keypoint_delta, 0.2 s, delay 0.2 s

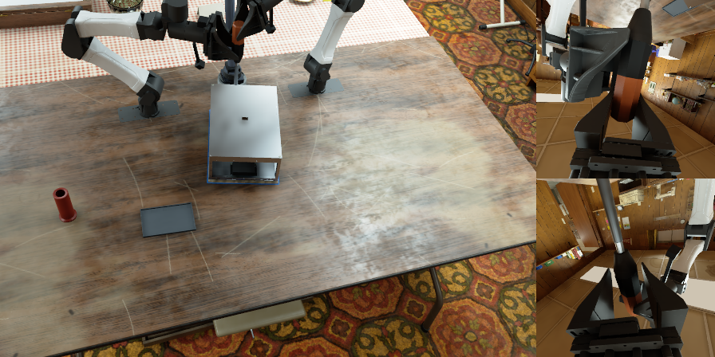R -1 1009 1277, 99 0 -17, 17 0 99, 50. L -4 943 1272, -76 34 -55, 58 0 -81, 34. Camera 2071, 7 78 63, 100 -9 0

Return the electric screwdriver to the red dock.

R500499500506501527496501475 L500500500494500509506500491
